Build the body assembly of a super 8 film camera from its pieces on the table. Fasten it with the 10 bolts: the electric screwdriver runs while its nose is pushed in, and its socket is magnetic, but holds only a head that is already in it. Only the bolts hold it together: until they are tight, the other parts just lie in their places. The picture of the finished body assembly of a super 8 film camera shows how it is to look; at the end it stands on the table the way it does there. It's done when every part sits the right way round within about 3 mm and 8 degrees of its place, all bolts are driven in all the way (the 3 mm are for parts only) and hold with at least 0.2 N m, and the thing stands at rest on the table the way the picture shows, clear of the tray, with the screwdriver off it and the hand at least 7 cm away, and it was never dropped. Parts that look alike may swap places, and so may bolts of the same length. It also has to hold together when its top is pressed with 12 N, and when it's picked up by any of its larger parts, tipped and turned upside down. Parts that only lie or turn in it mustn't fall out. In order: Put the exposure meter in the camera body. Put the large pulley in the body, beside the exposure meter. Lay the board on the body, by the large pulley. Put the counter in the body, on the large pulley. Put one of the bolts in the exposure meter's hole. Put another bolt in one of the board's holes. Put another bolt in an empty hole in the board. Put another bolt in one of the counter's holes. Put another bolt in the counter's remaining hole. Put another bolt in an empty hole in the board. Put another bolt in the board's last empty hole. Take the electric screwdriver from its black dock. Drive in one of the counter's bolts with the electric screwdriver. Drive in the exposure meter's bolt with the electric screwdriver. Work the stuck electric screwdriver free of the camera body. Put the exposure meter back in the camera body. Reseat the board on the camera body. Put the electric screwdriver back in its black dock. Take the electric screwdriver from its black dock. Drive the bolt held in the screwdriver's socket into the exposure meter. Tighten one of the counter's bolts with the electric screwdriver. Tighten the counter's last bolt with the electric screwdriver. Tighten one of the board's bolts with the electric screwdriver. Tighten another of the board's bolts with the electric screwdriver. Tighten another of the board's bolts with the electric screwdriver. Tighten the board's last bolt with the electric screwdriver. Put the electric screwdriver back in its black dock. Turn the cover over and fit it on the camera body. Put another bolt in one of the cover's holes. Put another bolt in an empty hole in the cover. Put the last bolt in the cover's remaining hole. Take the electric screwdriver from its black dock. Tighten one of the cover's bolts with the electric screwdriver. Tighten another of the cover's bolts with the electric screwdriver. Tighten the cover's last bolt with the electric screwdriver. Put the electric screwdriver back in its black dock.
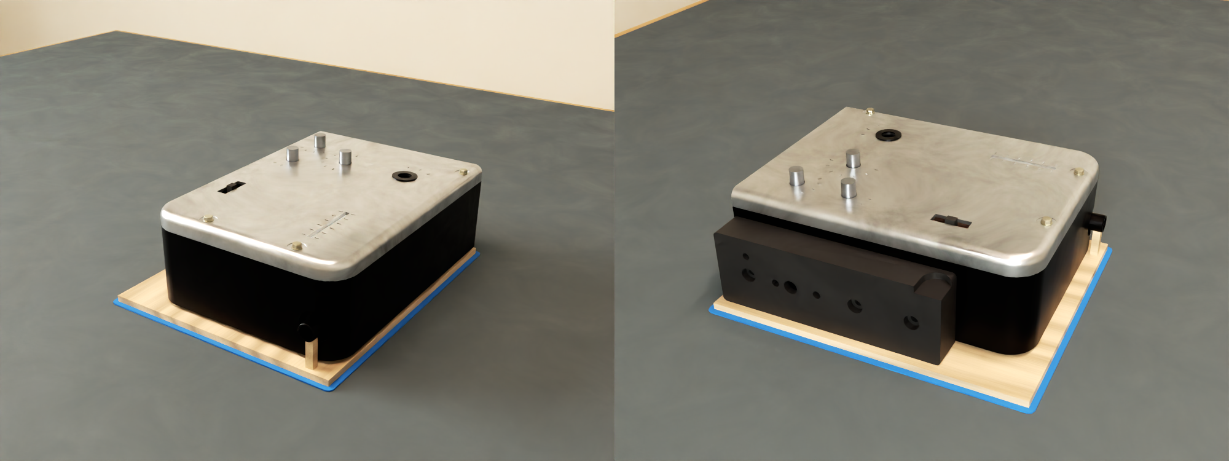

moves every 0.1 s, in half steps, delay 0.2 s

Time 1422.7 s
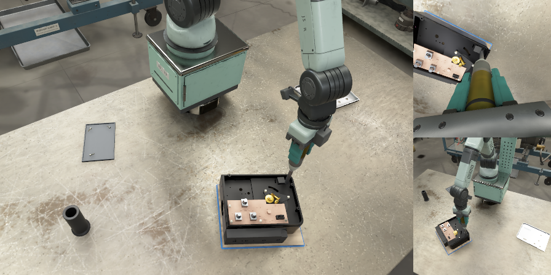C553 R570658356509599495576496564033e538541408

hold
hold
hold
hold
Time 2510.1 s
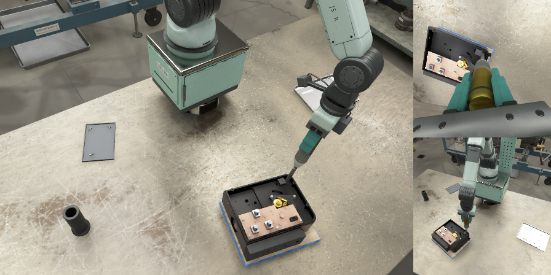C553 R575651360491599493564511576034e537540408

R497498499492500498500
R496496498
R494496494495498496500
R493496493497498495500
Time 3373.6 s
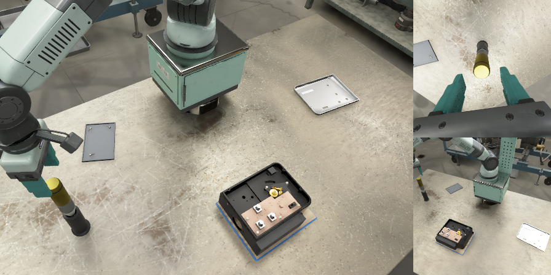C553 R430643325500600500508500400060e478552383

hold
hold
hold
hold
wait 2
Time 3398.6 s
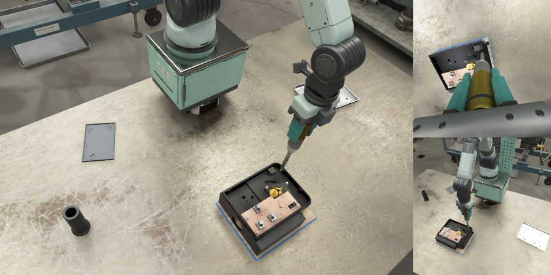C553 R567646363500600500588500548034e528534412

hold
hold
hold
hold
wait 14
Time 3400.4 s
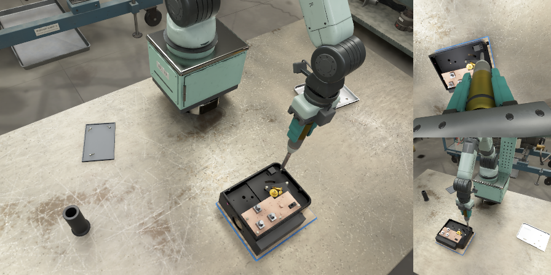C553 R567646363500600500588500548034e528534412

hold
hold
hold
hold
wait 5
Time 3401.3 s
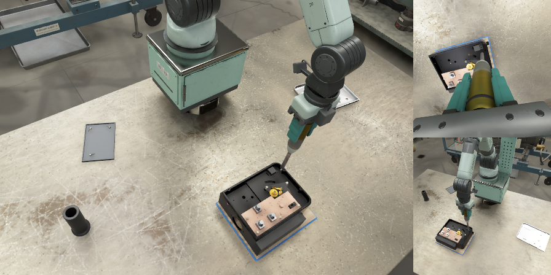C553 R567646363500600500588500548034e528534412

hold
hold
hold
hold
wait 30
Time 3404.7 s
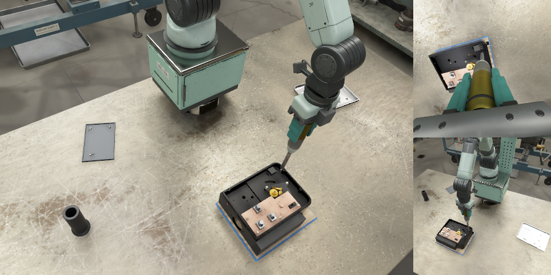C553 R567646363500600500588500548034e528534412

hold
hold
hold
hold
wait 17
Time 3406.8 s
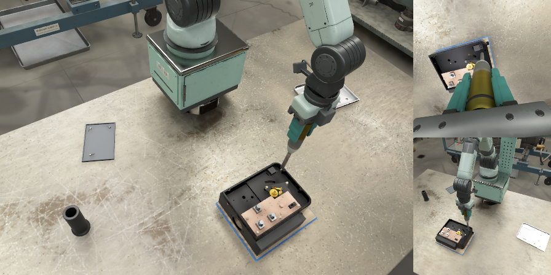C553 R567646363500600500588500548034e528534412

R499498503
R498498504
R497498507
R497500507
R497500507
R496498505
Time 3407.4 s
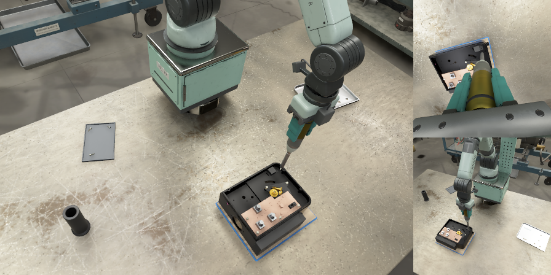C553 R567646364500600500588500548034e528534412

R497498507
R497498507
hold
R498500501
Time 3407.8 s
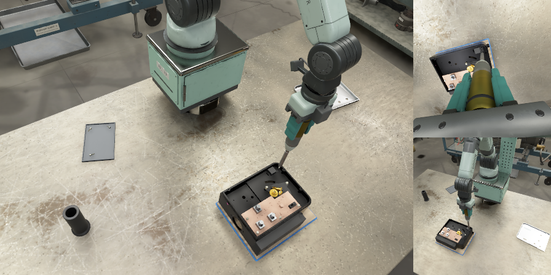C553 R566647365500600499588500548034e528534413

R498502501
R498504501
R500508500
R500512500
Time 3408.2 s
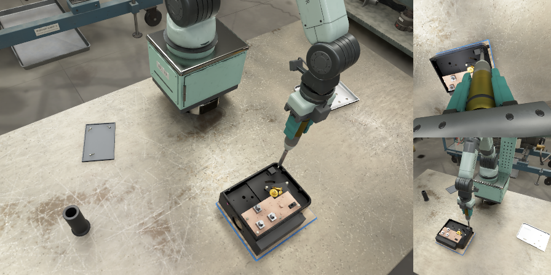C553 R566647366500600499588500548034e528534413

R500512500
R500512500
R500510500
R500506500
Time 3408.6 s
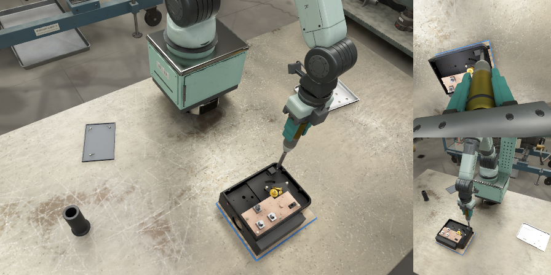C553 R566650366500600499588500548034e529534412

R502502499
hold
R500498500
hold
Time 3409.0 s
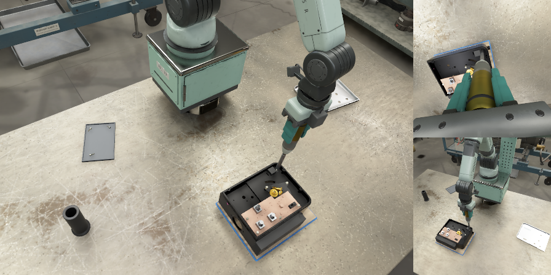C553 R566652366500600500588500548034e529535411

R500498500
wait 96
R498498501
hold
hold
hold
hold
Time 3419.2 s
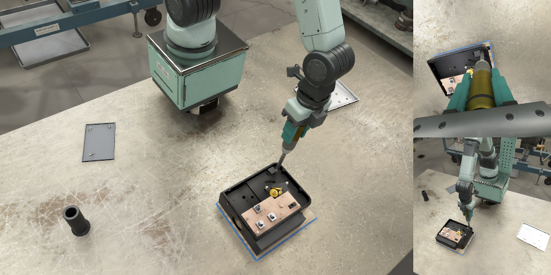C553 R566652366500600500588500548034e529535411

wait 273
R500500500
hold
R500500500
hold
R500500500
R500500500
R500500500
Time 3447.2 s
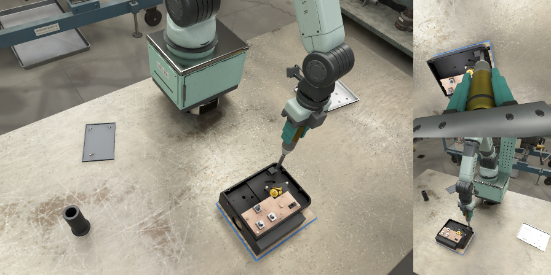C553 R566652366500600500588500548034e529535411

R500500500
hold
R500500500
hold
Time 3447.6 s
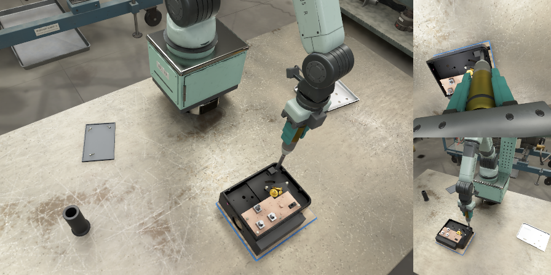C553 R566653366500600500588500548034e530536410

R500500500
hold
R500500500
R500500500
R500500500
R500500500
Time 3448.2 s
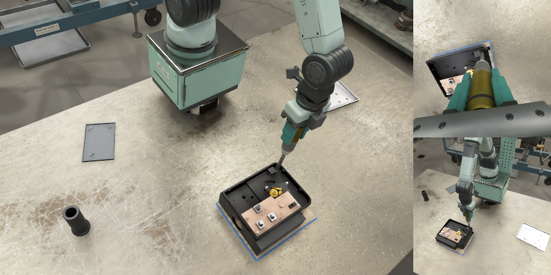C553 R566653366500600500588500548034e530536410

hold
R500500500
hold
R500500500
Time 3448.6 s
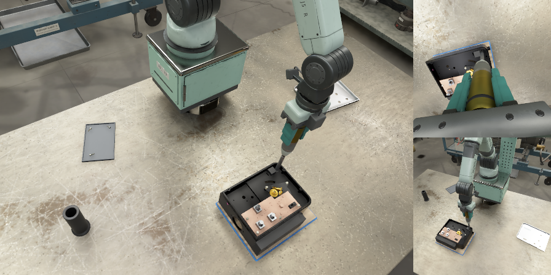C553 R566654366500600500588500548034e530536410

R500500500
R500498500
hold
hold
hold
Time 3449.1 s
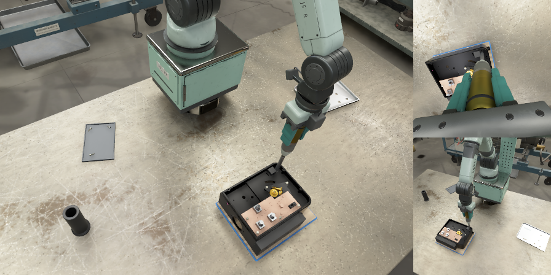C553 R566654366500600500588500548034e530536410

hold
hold
hold
hold
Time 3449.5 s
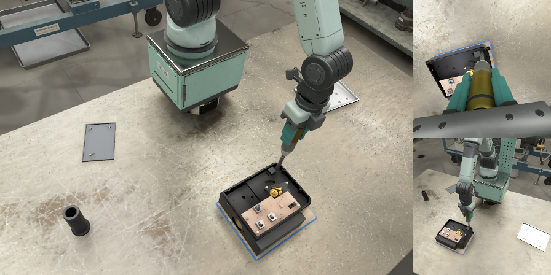C553 R566654366500600500588500548034e530536410

hold
hold
hold
hold
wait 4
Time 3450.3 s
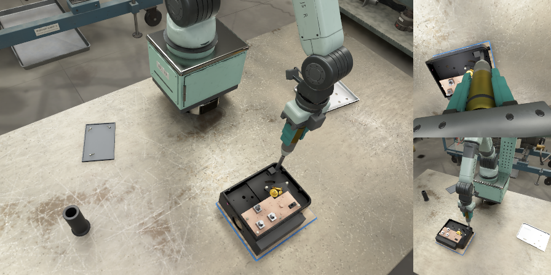C553 R566654366500600500588500548034e530536410

hold
hold
hold
hold
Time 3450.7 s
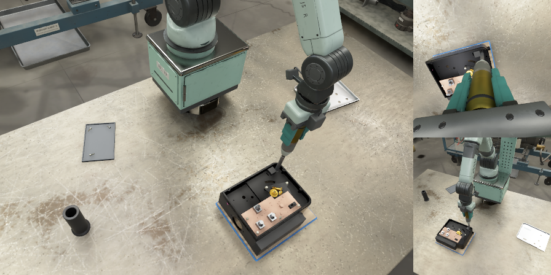C553 R566654366500600500588500548034e530536410

hold
hold
hold
hold
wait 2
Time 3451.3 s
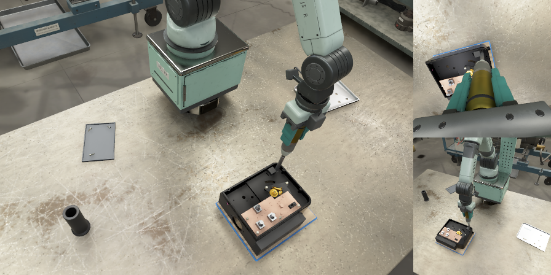C553 R566654366500600500588500548034e530536410

hold
hold
hold
hold
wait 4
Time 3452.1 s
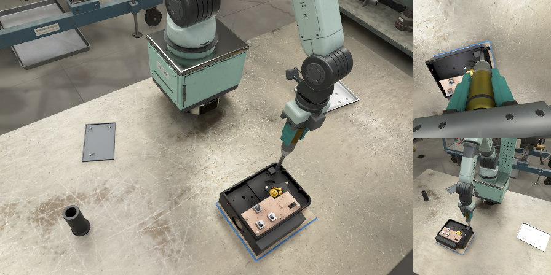C553 R566654366500600500588500548034e530536410

hold
hold
hold
hold
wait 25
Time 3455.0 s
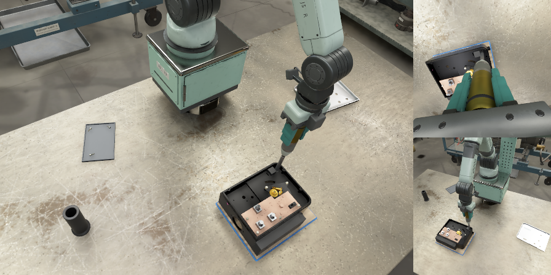C553 R566654366500600500588500548034e530536410

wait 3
R502498499
R502500499
R500502500
R500504500
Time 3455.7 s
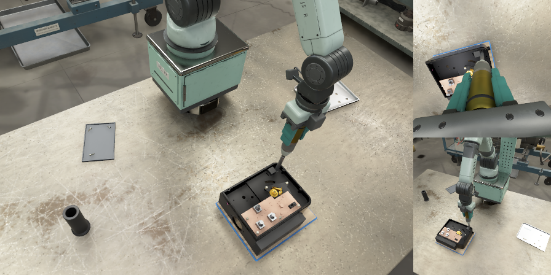C553 R566654366500600500588500548034e530536410

R500506500
R500508500
hold
hold
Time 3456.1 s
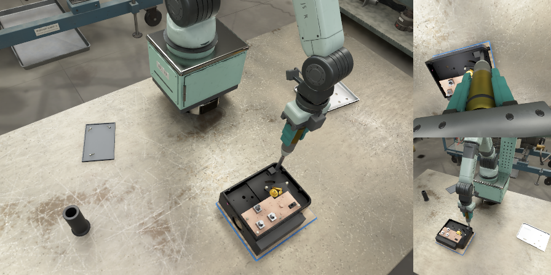C553 R566654366500600500588500548034e530536409

hold
R500506500
hold
hold
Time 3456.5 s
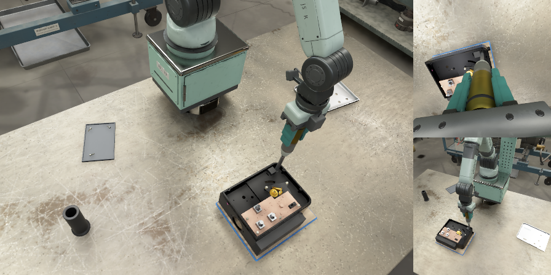C553 R566655366500600500588500548034e531537409

hold
hold
hold
R500506500
